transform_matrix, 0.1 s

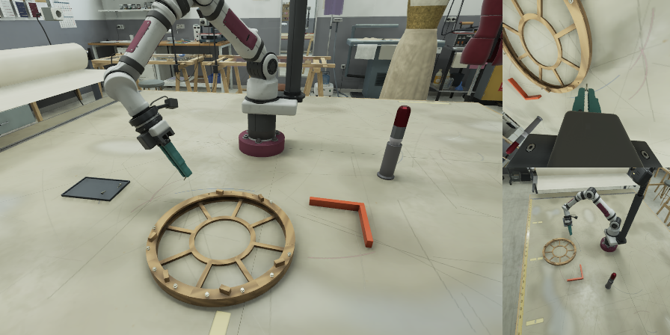R 356 -140 85, -8 44 -89, -50 -79 -35, 6. Camera 882 136 418, -85 -17 -49, -19 98 -1
matrix: 0.863 -0.499 -0.079 0.356 -0.417 -0.793 0.443 -0.140 -0.284 -0.350 -0.893 0.085; gripper: 0.006

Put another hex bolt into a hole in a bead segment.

matrix: 0.762 -0.621 -0.185 0.352 -0.463 -0.721 0.515 -0.083 -0.453 -0.307 -0.837 0.081; gripper: 0.000
